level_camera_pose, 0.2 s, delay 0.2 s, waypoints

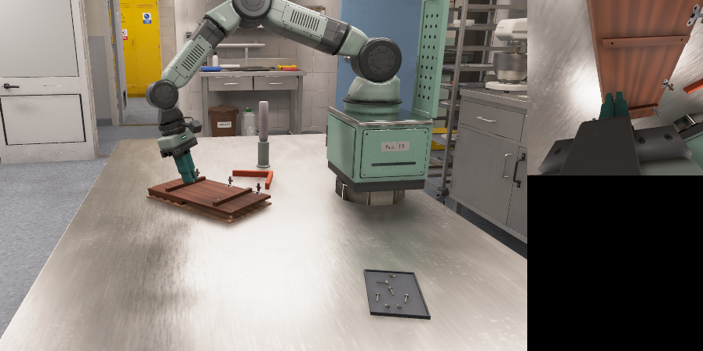R -194 359 1170, 27 96 0, 46 -12 88, 6. Camera 443, 0 29 96, 100 0 0
R451590542527596500546488588006

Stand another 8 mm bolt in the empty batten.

R435593556533592479558498582003
